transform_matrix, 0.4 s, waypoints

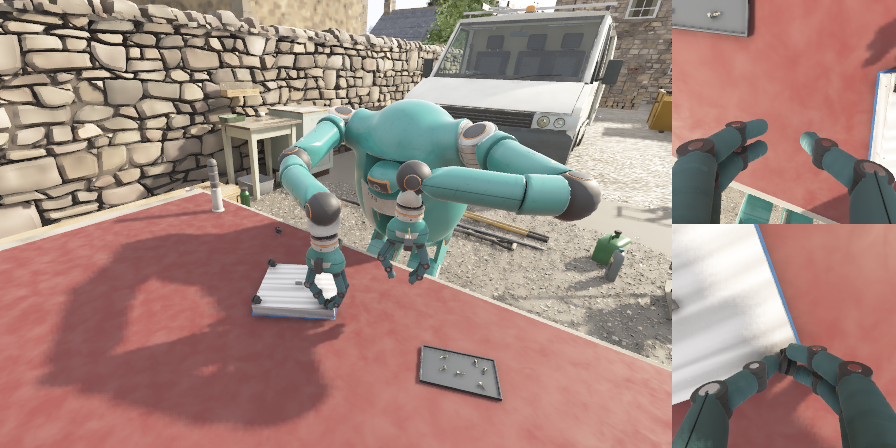R 545 84 810, -3 2 -100, -29 96 3, 8, tips 0 -13 145, 12 10 146, -12 15 146. L 422 211 871, 0 0 -100, 43 -90 0, 30, tips 0 24 145, 12 -23 146, -12 -23 147. Base. Camera 1048 486 1312, -72 -55 -43, -61 79 2
right matrix: -0.957 -0.288 -0.031 0.545 -0.289 0.957 0.024 0.084 0.023 0.032 -0.999 0.810; gripper: 0.008; thumb: 0.000 -0.013 0.145; index: 0.012 0.010 0.146; middle: -0.012 0.015 0.146
left matrix: 0.905 0.426 -0.003 0.422 0.426 -0.905 0.000 0.211 -0.003 -0.001 -1.000 0.871; gripper: 0.030; thumb: 0.000 0.024 0.145; index: 0.012 -0.023 0.146; middle: -0.012 -0.023 0.147
base: 0.000 0.000 0.000

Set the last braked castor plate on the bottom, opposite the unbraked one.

right gripper: 0.012; thumb: 0.000 -0.014 0.145; index: 0.012 0.012 0.146; middle: -0.012 0.016 0.146
left index: 0.012 -0.023 0.147
